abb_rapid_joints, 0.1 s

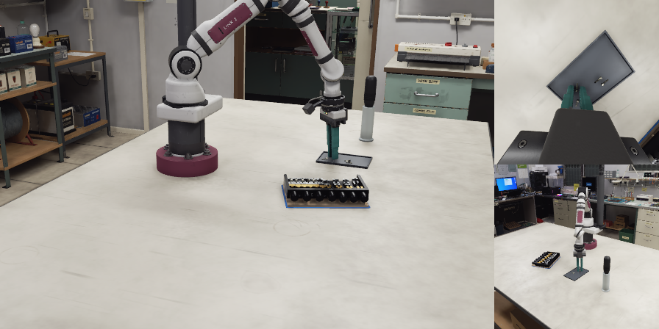R joints -30 45 104 -6 31 -22, 364 219 17, 6 6 -100, 67 -74 0, 11. Camera 661 -1350 532, -32 89 -33, 94 34 1
MoveAbsJ [-30.4,44.7,103.7,-5.5,31.2,-21.6], vmax, fine, tool0;
g_MoveTo 11.0;

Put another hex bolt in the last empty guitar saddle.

MoveAbsJ [-30.3,43.7,104.1,-5.7,31.9,-21.8], vmax, fine, tool0;
